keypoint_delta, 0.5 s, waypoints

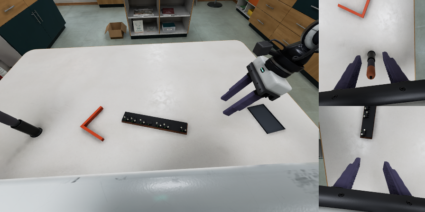R 247 364 251, -33 94 -2, 21 9 97, 60. L -486 260 197, -1 100 1, 5 1 -100, 56. Base. Camera 533, 0 83 56, 100 0 0

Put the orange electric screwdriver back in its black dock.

R500500500 L527497496502499500503500500 B500500500
